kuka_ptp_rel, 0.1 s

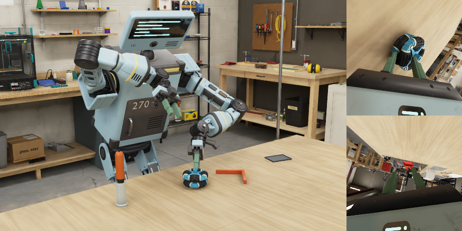R joints 149 32 -119 126 -124 81 -98, 536 -167 350, 80 -20 -57, -7 91 -41, 39. L joints 75 36 -89 118 18 -53 -38, 445 20 54, 51 -50 -70, 50 -49 72, 40. Torso joints 440. Base. Camera 1824 -1125 707, -78 58 -22, 60 80 -1

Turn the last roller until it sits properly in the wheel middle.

L: GRIP(0.0)
